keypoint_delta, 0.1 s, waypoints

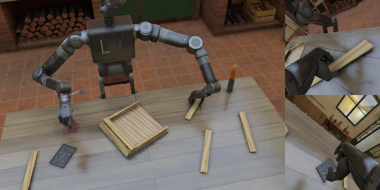R -461 1243 1092, 3 97 -26, 16 -26 -95, 30, tips 15 16 107, 16 79 107, 6 44 74, -10 41 66, -21 39 60. L 315 1399 1409, 3 100 3, 85 0 -52, 30, tips 15 -23 125, 20 -68 126, 4 -68 126, -13 -68 122, -28 -64 109. Base. Camera 1415, -3 68 73, 100 4 0

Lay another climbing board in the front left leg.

R498500499503499497502502506t499500500i500500500m500500500l500500500 L500471500487500508512499492t501486497i500509498m500505499r500501500l500499500 B500500500
